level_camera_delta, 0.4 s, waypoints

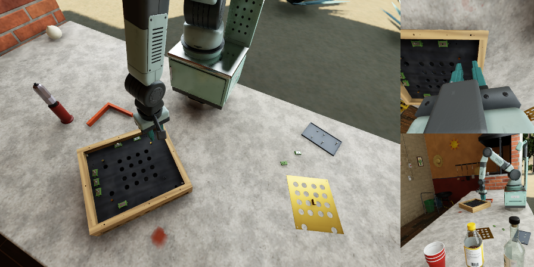R -122 541 343, -4 100 4, 79 1 61, 24. Camera 644, 5 84 54, 100 -6 0

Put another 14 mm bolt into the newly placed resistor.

R648493501505456506495
